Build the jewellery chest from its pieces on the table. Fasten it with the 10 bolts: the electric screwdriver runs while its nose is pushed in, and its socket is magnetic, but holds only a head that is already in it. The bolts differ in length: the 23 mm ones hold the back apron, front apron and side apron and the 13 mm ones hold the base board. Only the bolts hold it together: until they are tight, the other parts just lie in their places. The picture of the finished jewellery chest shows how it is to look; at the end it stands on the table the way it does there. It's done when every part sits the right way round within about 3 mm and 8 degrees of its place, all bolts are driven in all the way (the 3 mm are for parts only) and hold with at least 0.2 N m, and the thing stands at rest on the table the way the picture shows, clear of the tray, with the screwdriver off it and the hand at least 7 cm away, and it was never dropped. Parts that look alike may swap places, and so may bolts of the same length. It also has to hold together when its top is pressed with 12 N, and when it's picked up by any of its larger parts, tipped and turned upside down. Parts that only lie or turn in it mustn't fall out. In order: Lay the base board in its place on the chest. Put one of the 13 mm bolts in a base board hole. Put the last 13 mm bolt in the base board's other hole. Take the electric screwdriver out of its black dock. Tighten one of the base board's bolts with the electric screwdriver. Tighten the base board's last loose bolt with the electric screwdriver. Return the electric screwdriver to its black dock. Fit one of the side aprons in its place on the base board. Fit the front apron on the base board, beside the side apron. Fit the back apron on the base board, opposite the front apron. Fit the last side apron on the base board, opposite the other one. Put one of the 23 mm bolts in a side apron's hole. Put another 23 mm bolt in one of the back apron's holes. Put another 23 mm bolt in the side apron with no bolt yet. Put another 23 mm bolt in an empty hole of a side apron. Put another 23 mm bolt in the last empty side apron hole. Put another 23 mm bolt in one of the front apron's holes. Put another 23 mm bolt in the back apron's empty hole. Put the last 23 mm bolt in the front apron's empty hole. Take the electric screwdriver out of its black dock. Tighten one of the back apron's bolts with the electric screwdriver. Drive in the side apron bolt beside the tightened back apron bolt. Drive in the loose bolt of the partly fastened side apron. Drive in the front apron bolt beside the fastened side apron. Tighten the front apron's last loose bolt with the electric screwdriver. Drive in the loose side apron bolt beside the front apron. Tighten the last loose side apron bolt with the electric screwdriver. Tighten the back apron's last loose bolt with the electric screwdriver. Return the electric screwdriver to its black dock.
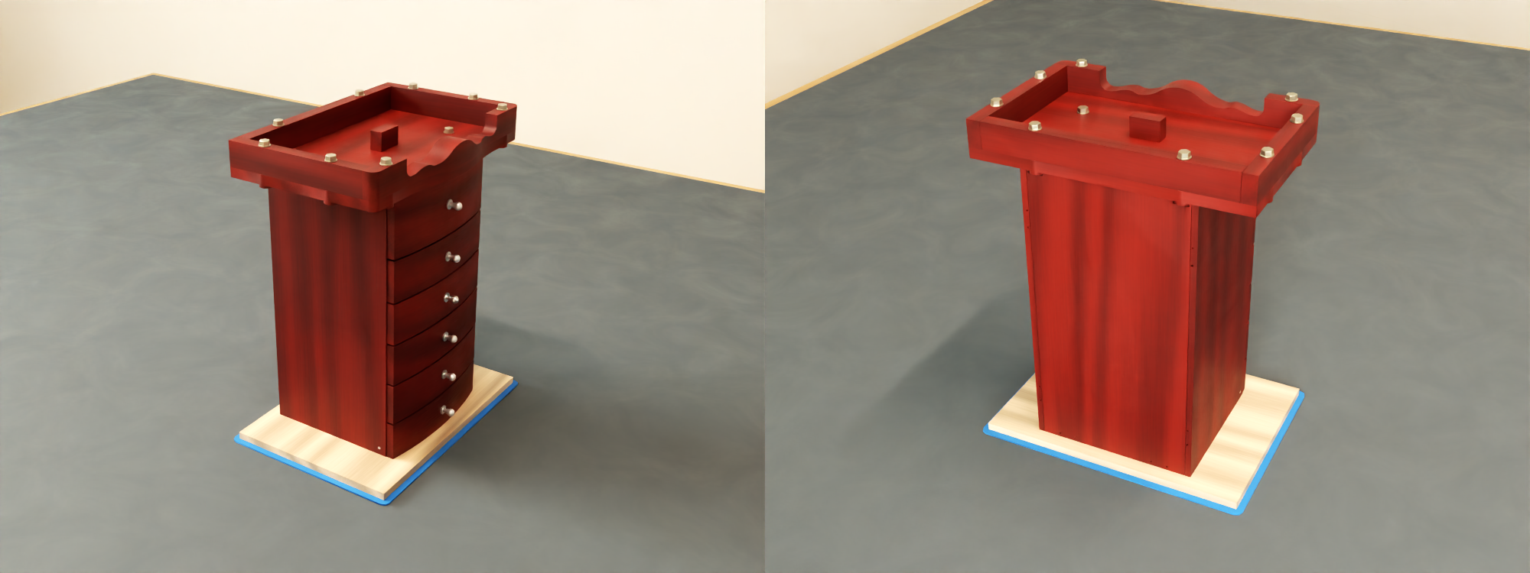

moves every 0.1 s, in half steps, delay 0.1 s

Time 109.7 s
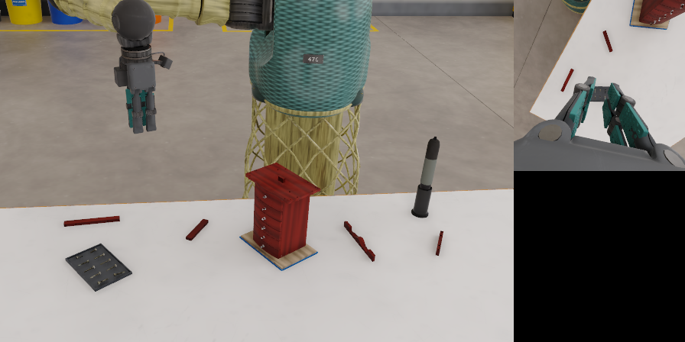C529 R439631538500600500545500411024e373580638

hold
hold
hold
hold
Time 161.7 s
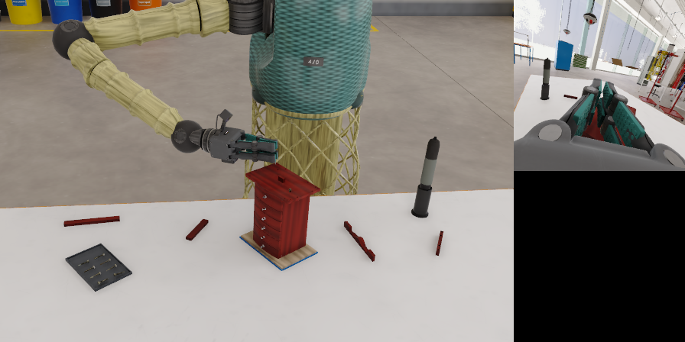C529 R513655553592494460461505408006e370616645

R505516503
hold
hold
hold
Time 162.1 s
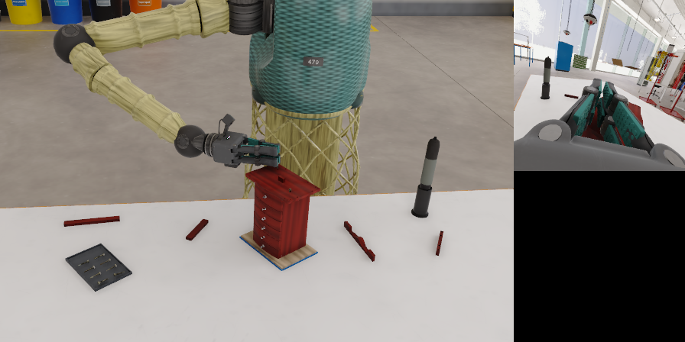C529 R514657553592494461461505408006e371619644

R502500500
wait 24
R502502500
R502504500
hold
R500502500
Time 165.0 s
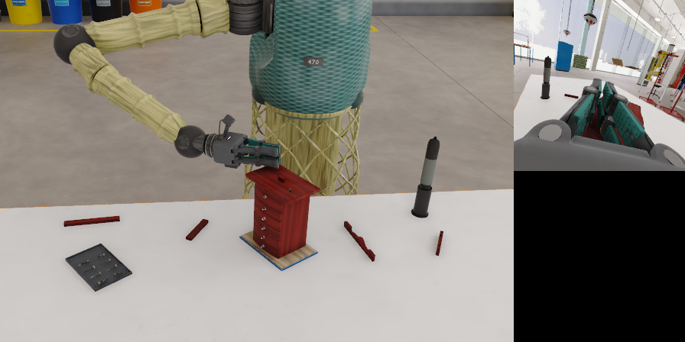C529 R514658553592494461461505408006e371619643

R500502502
R502502502
R502502500
R502504500
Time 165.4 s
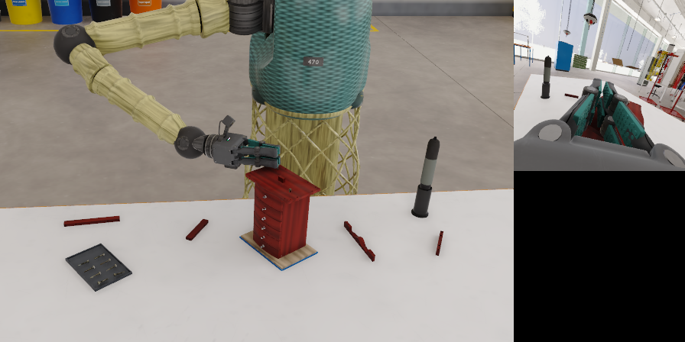C529 R514658553592494461461505408006e371620643

hold
R500502500
hold
hold
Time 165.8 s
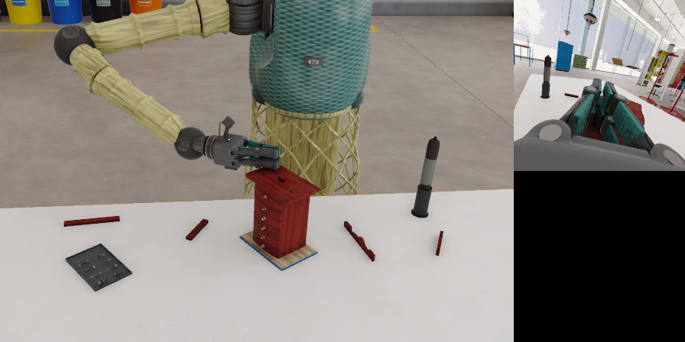C529 R514659553592494461461505408006e371620643

R502500502
hold
hold
hold
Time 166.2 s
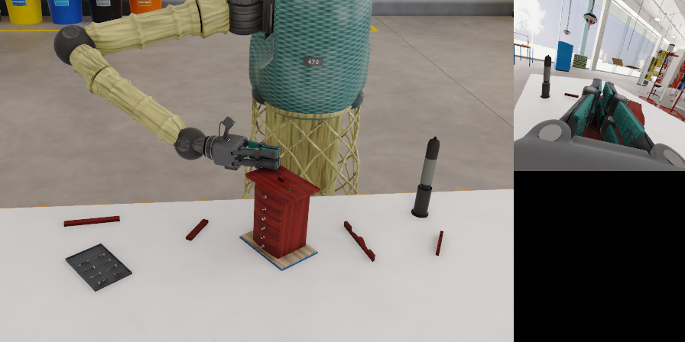C529 R514659553592494461461505408006e371620643

hold
R502500500500500500514
R502498500500500500507
hold
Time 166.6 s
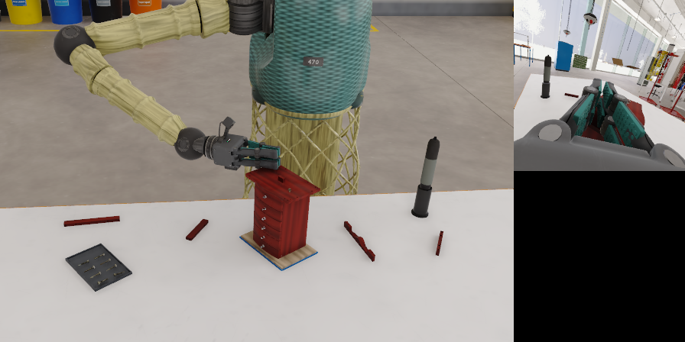C529 R514659553592494461461505408008e371620643

hold
hold
hold
hold
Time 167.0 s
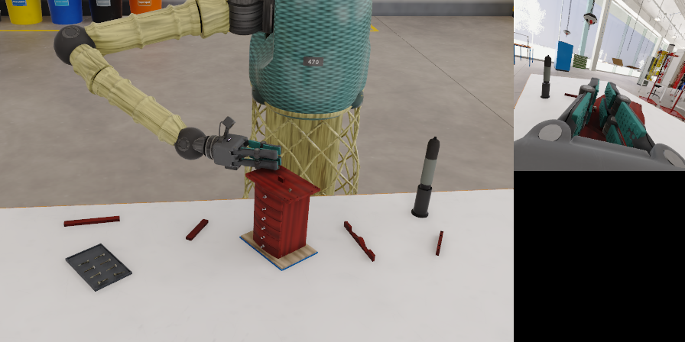C529 R514659553592494461461505408013e371620643

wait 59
R496494503
R489484506
R481468509501500504500
R478452512504500511500
R481452509507500515500
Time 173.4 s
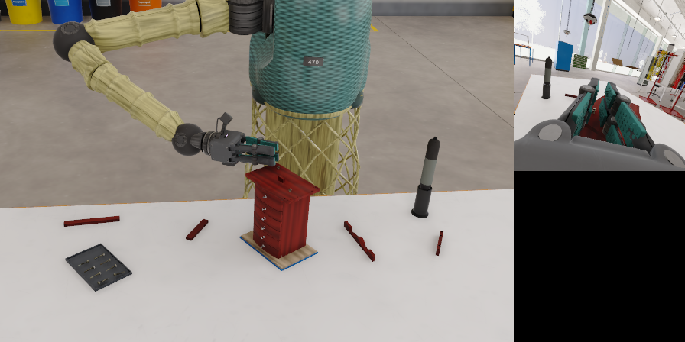C529 R512656554592495460461505408013e370617646

R491470506e492458512
hold
Re502478489
hold
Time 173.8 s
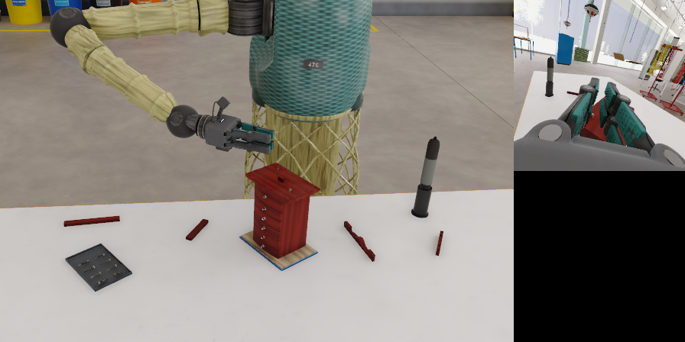C529 R509649556592502460460505408013e368609650

Re504474487
Re504474487
Re504474487
Re504478487
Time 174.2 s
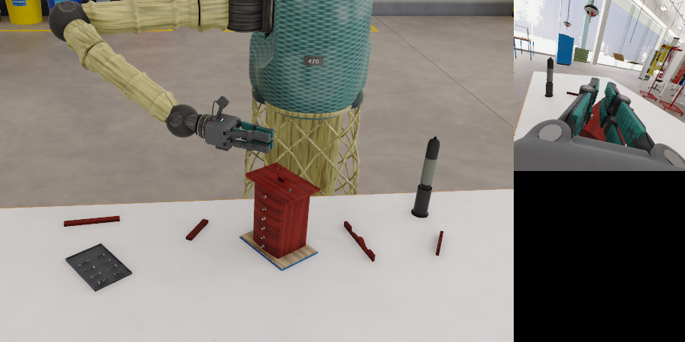C529 R509649556592502460460505408013e368603647

Re504476487
Re504476487
Re506474487
Re506474487
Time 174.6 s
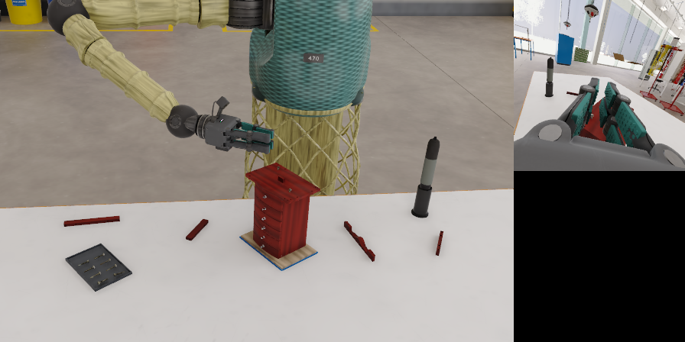C529 R509649556592502460460505408013e369598645

Re507472485
Re509472484
Re509470484
Re512468486
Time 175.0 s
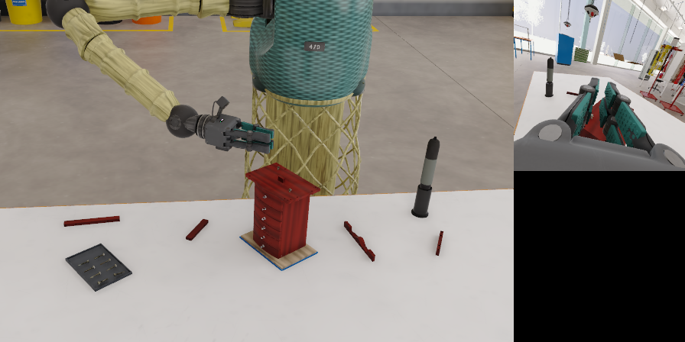C529 R509649556592502460460505408013e371592641

Re511468484
R504500501500500502540e514466485
R520494499504500511540e512474490
R544486497510500525539e513482492
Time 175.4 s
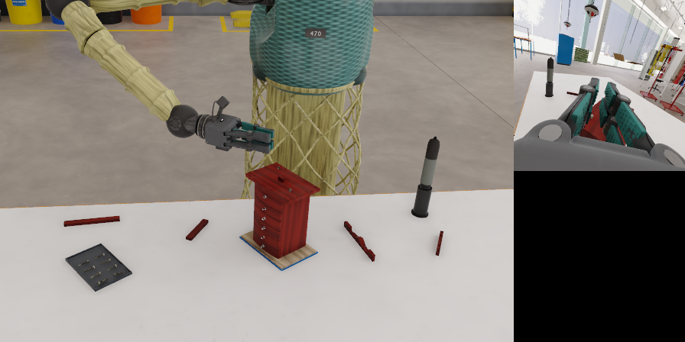C529 R509649556592502460460505408015e372585637

R560484496514500532500e516486485
R562486494514500536500e522484472
R562490494516500536500e533466456
R564490493516500536500e552434438
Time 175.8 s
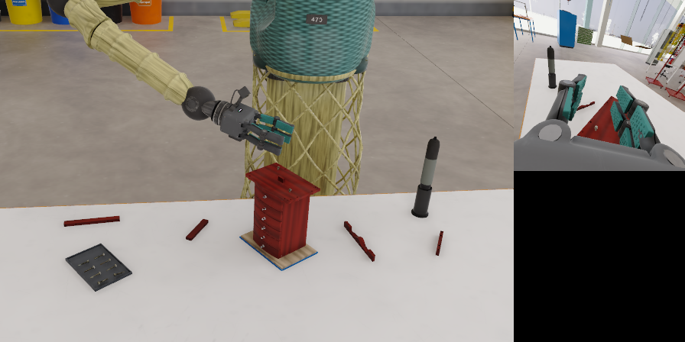C529 R520646555589525462460504408054e375582633

R563490491514502536500e573402429
R568496496517500538500e599374426
R564496493514500534500e617366446
R554498495511498531500e627366474
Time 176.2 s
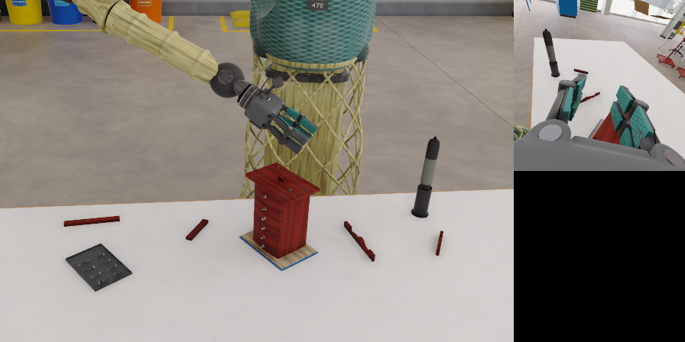C529 R534645553580550466458504409054e386566613

R548500496511498529500e647360503
R542498497510498525500e664350535
R538492496510496523500e671350564
R538494496508496521500e659384588
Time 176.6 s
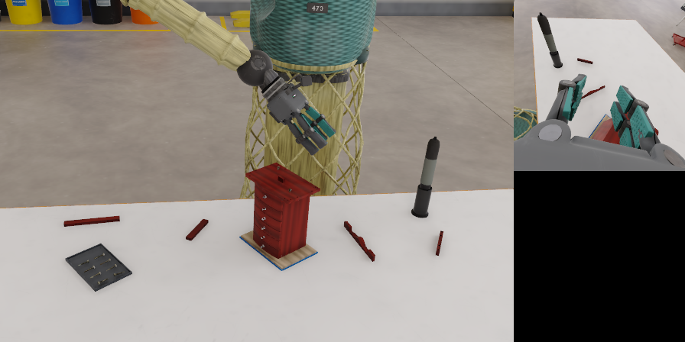C529 R543645552569566472459504409054e406542594

R538496496506496521500e612454599
R544498497508494525500e583508591
R554498495513490530500e579532570
R568496496514486536500e581552545
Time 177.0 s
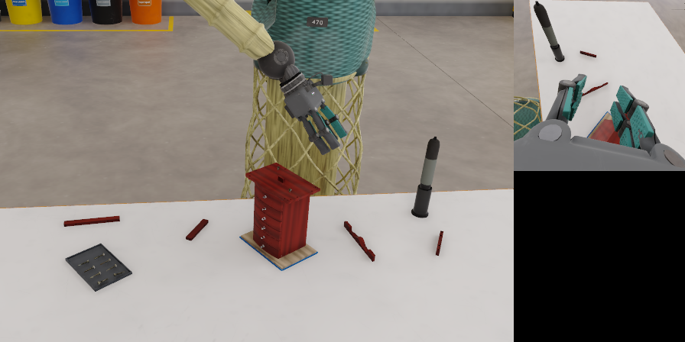C529 R550645551559577477461502408054e423528588

R579494499515486540500e577574523
R574496504513488538500e577580511
R562498504510488537500e579578501
R558498504508488535500e588572493
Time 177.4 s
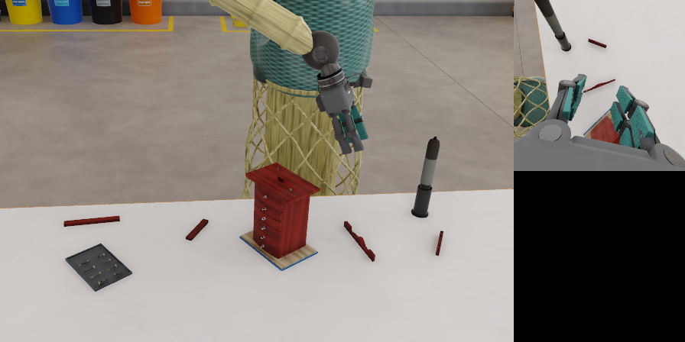C529 R564644551538592489469502405054e436539580

R562500508508488535500e595566486
R567502513506488535500e604558482
R568500519504488534500e610552479
R572500530502486526500e606544482
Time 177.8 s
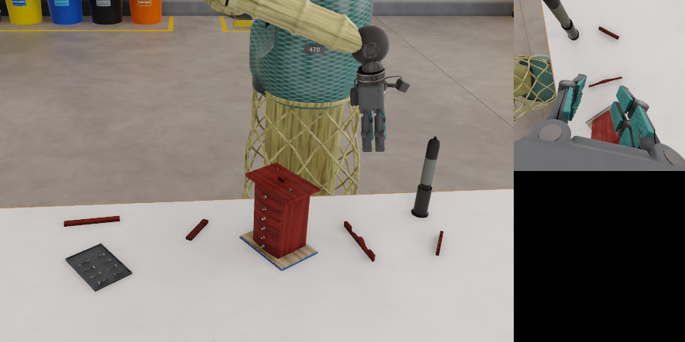C529 R577644553514599498478501402054e455551571

R580500543503484516500e598540481
R588502552499482508500e590542481
R591502557498480502500e581546478
R589502560500480500500e579554476
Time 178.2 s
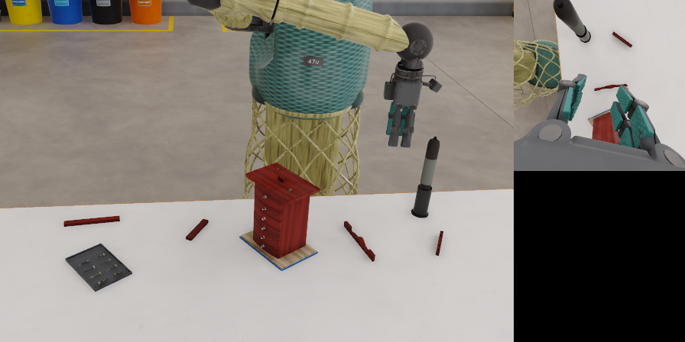C529 R594644561500600500490500400054e477561566

R587502560500480500500e581568476
R582502555500484500500e579554485
R575506550500488498500
R558510541
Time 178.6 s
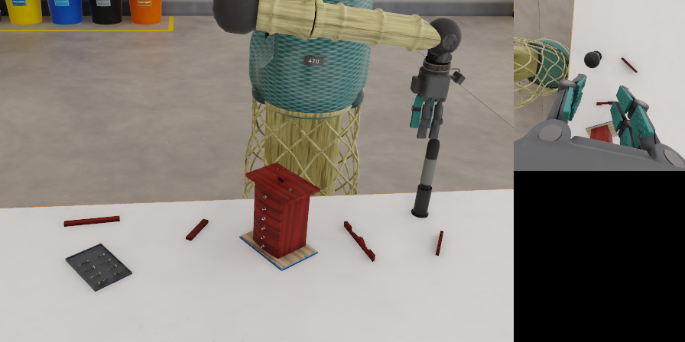C529 R613644574499600500504500400054e494572562

R539514528500498500500
R520514513
hold
hold
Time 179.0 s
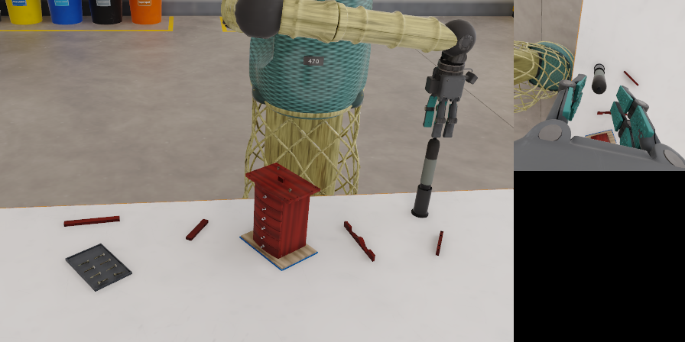C529 R622647580499600500507500400054e505574562

hold
hold
hold
hold
hold
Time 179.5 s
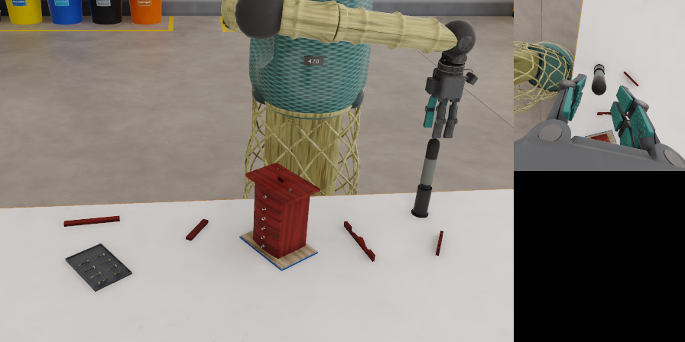C529 R622647580500600500507500400054e504574562

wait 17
R500504500
R500518500
R498534500
R500546500
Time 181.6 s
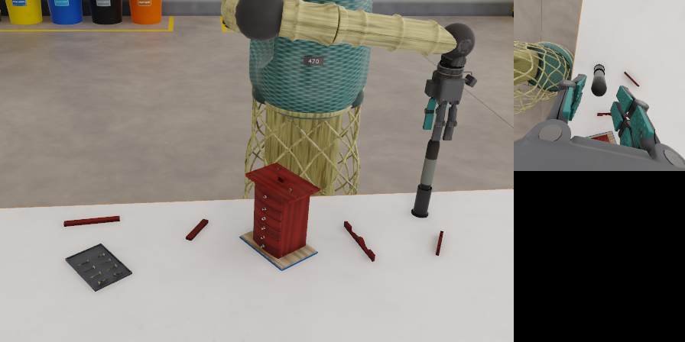C529 R622650580500600500507500400054e504575562

R500550500
R500550502
R498548500
R498544500
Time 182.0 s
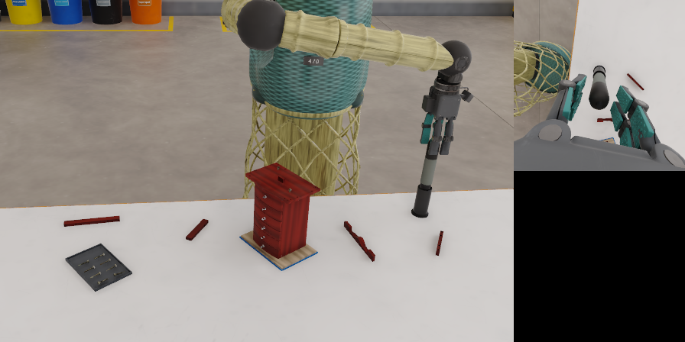C529 R622660580499600500507500400054e505580561

R498536500
R500528500
R500518500
R500510502
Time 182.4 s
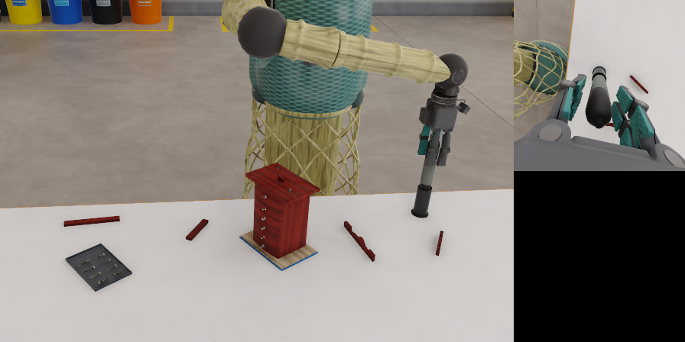C529 R622668580500600500507500400054e506584561

hold
hold
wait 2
R500500500500500500460
R500500500500500500460
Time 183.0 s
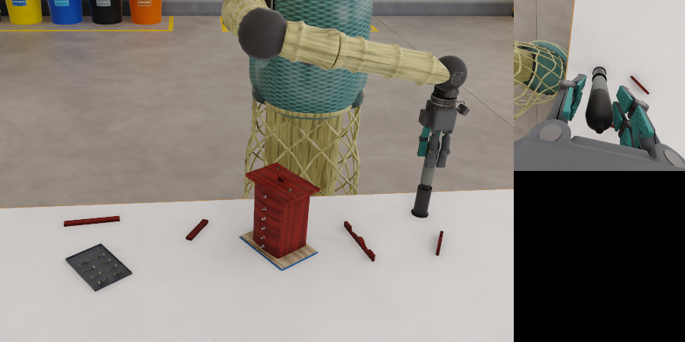C529 R622669580500600500507500400054e506585561

R500500500500500500460
R500500500500500500490
R500500500500500500490
R500500500500500500490
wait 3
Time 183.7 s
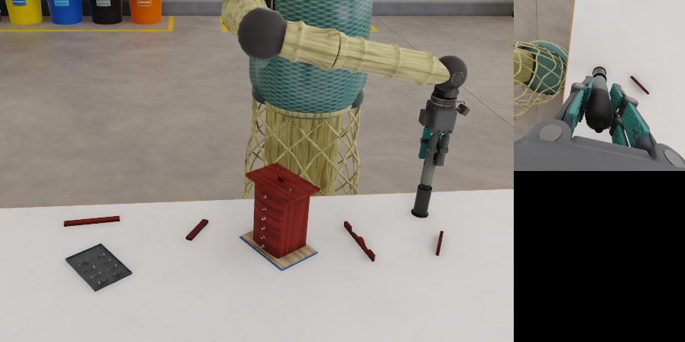C529 R622668580500600500507500400030e506585561

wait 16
R500494500
R500480500
R500462500
R500442502
R500426502
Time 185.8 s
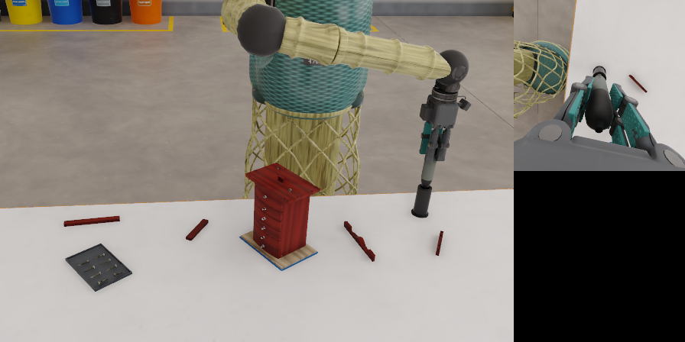C529 R622663580500600500507500400030e505583561

R500412500
R500402500
R500396502e490456510
R500396502
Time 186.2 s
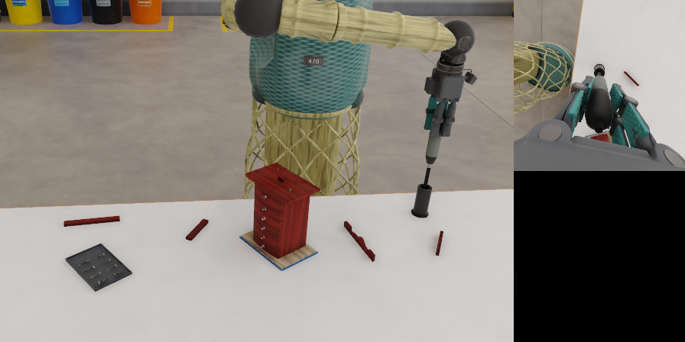C529 R622644580500600500507500400030e504573562

R500398500
R502398500e497474505
R502396500e500500500
R500398498e504508497
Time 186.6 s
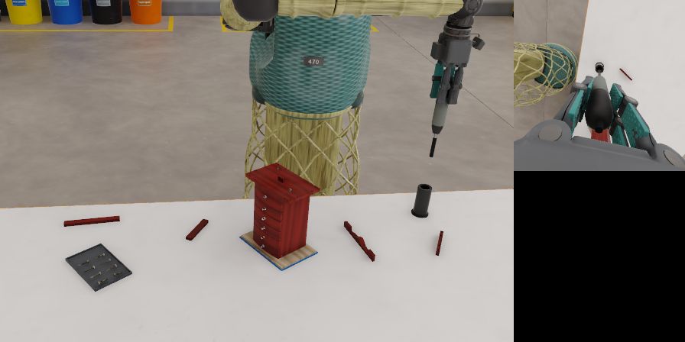C529 R622622580500600500507500400030e502565564

R500404498e508506499
R500410500e510500500
R502426502e511498502
R502444500
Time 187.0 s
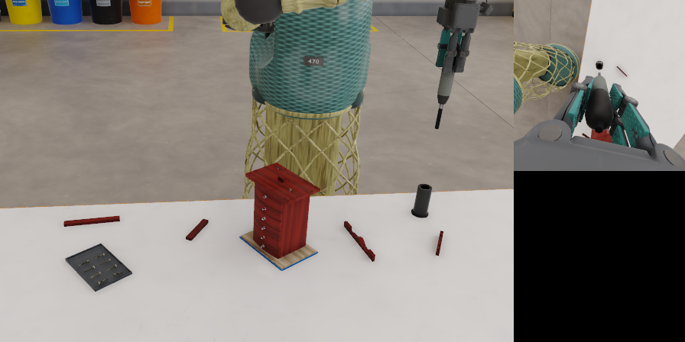C529 R621602580500600500507500400030e504566564

R500472500e504498501
hold
hold
hold
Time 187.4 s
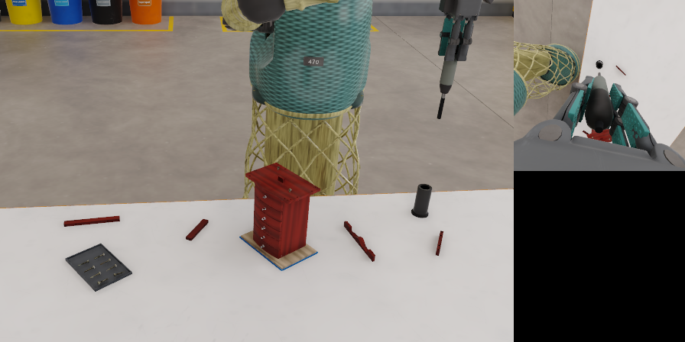C529 R621597580500600500507500400030e505565565

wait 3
R500498500500502500500
R498500500500506500500
R496500499500508500500
R496500499500510500500
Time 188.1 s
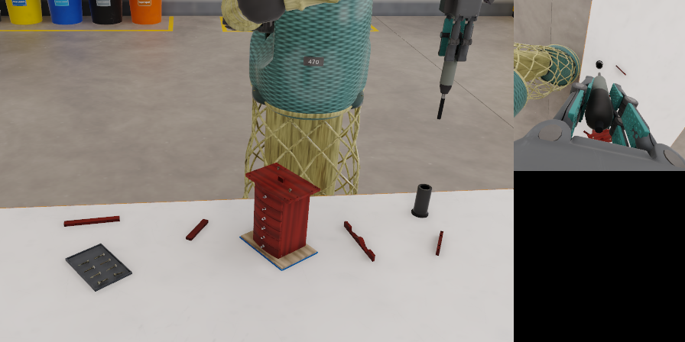C529 R621597580500600500505500400030e505565565

R496500499500512500500
R496500499500516500500
R493500497500518500500e488488502
R491502495500518500500
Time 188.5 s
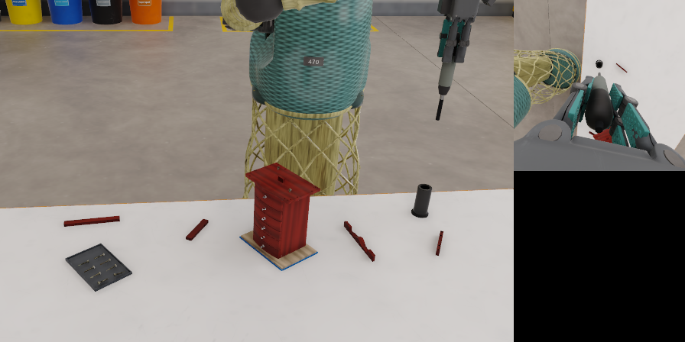C529 R620598579500600500496500400030e504565565

R491502495500520500500
R491502497500524500500e487488504
R489502496500526500500
R487502496500528500500
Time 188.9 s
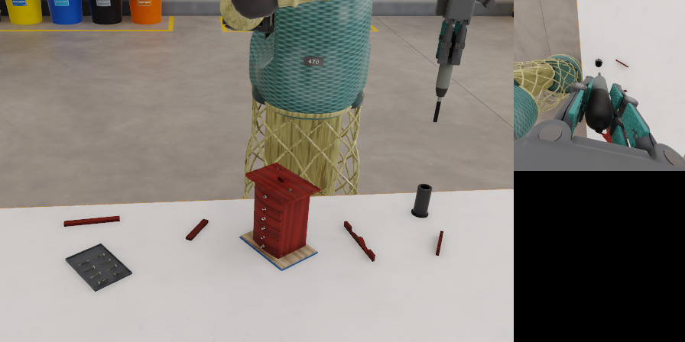C529 R619599578500600500480500402030e501563565

R487502494500530500500e482484503
R486504492500532500500
R486504492500534500500
R485504493500536500500e479482506
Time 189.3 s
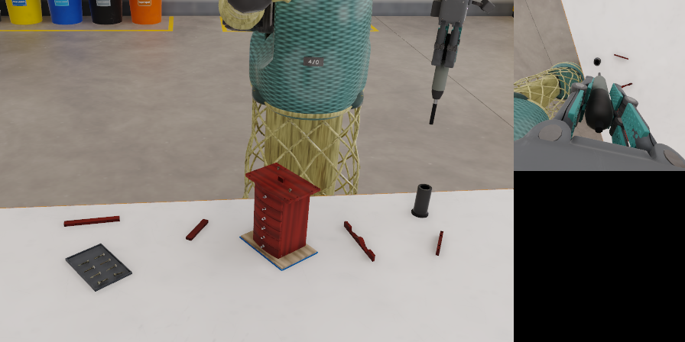C529 R616600577500600500459500409030e497560566

R482504491500538500500
R481504493500540500500
R480504491500542500500e477478508
R480502489500542500500
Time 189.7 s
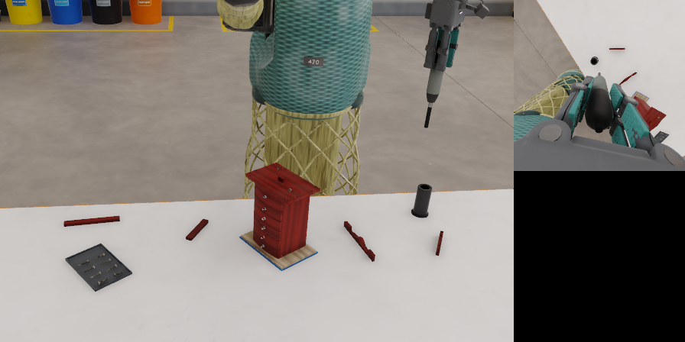C529 R612601575500600500435500424030e493557567

R478502490500544500500
R476504490500548500500e475476510
R476504488500550500500
R474504488500550500500
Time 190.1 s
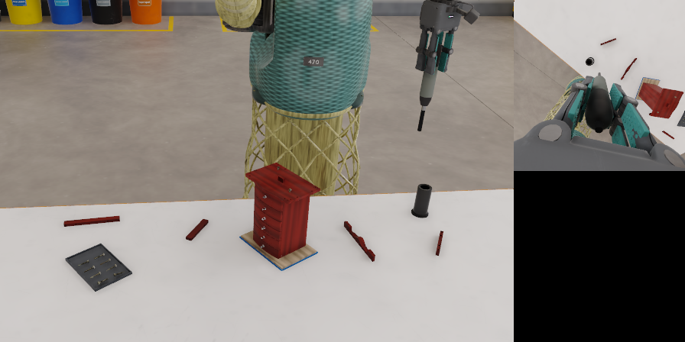C529 R607603572500600500413500451030e487552569

R474502488500552500500e474474513
R471502487500554502500
R471502487500554500500
R469502485500556500500e470472517
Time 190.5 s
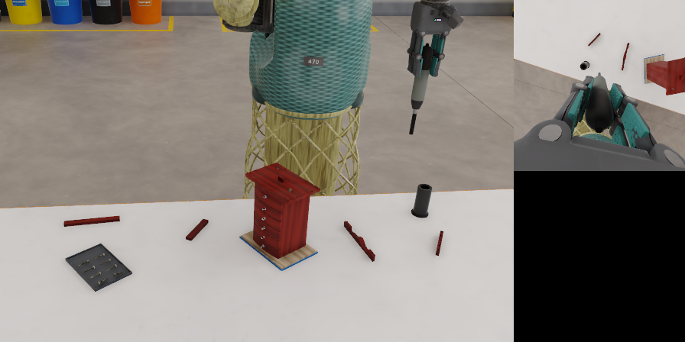C529 R601604570500600500401500488030e481547571

R467500485500558500500
R467500487500558500500
R467500487498560500500
R467500485500562500500
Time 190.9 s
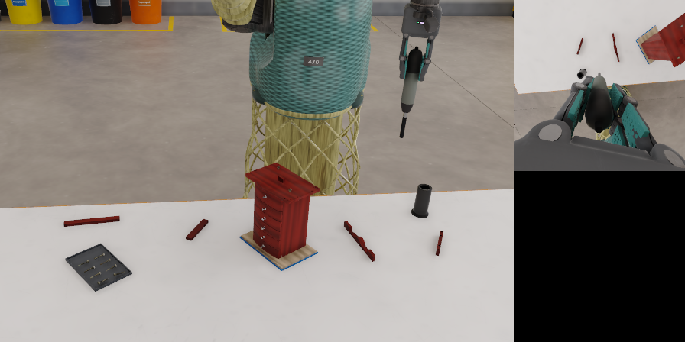C529 R594605566500600500405500531030e474542575

R463500486500562500500
R463498486500562500500
R463498486500562502500e474466527
R463496486500564500500
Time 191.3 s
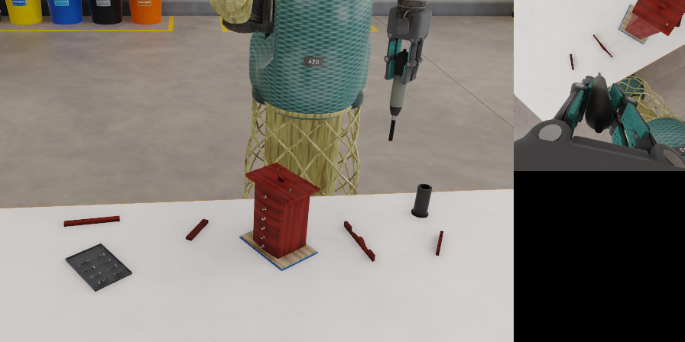C529 R587606563500600500429500571030e468536579

R463496488500566500500
R460496489500566500500
R459496487500564500500
R461494488500564502500
